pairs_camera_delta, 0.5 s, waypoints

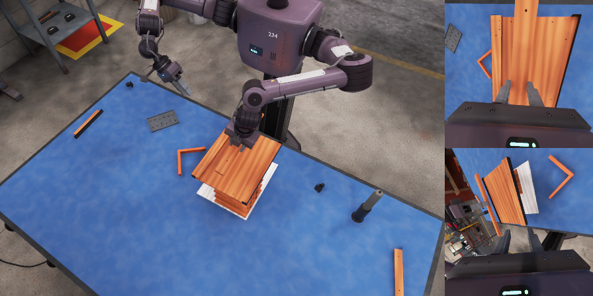R -138 -215 1161, 60 67 43, -51 -9 85, 35. L 55 -9 1109, -12 42 90, 84 53 -13, 34. Base. Camera 1186, -4 -56 -83

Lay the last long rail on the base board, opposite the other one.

R: position x=+0 y=+0 z=+0 rotation rx=-0.1 ry=-0.1 rz=+0.0 | L: position x=+50 y=+54 z=-7 rotation rx=-9.0 ry=+7.7 rz=-5.5 grip=-10 | base forward=+0 left=+0 turn_left=+0.0
